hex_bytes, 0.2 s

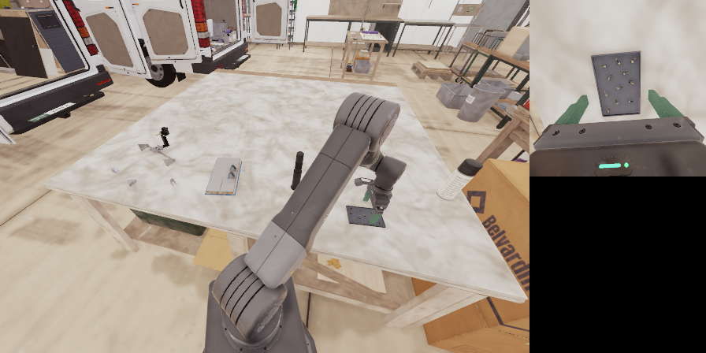R 440 683 527, 1 100 0, 15 0 99, 110. Base. Camera 735, 0 68 73, 100 0 0

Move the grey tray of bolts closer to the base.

810802873800800800000800800800
